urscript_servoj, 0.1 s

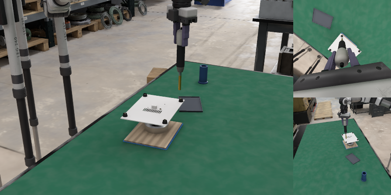R joints 44 109 -92 71 -72 94 -32, 844 -72 327, 0 0 -100, 87 -50 0, 34. Torso joints 678. Base. Camera 1331 -1240 670, -43 81 -40, 88 47 -1
servoj([0.7600, 1.8941, -1.5983, 1.2413, -1.2594, 1.6490, -0.5612])
rq_move(175)
set_torso([0.678])
set_base([0.000, 0.000, 0.0000])

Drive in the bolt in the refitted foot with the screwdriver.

servoj([0.7576, 1.8932, -1.6251, 1.2508, -1.2520, 1.6226, -0.5577])
rq_move(198)
set_torso([0.677])
set_base([0.000, 0.000, -0.0001])
